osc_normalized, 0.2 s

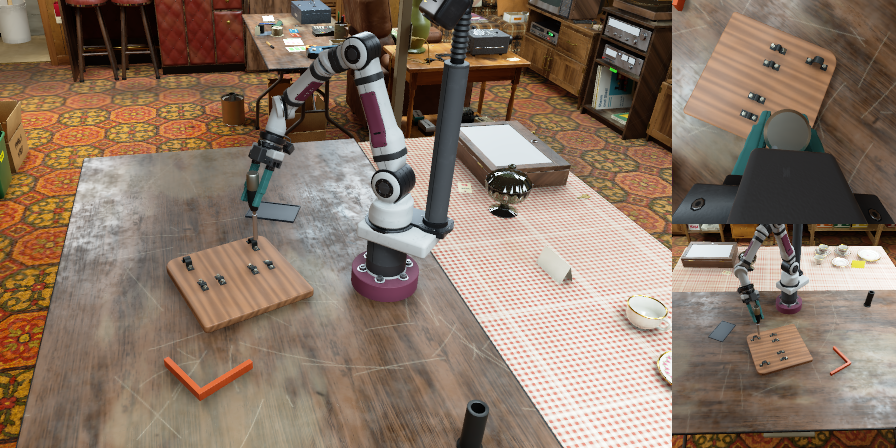R 99 -342 180, 49 -8 -87, -17 -99 0, 32. Camera 1142 506 932, -74 -42 -52, -51 86 3

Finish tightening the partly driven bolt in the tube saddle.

[-0.003, 0.004, -0.010, 0.000, 0.000, 0.000, 1.00]
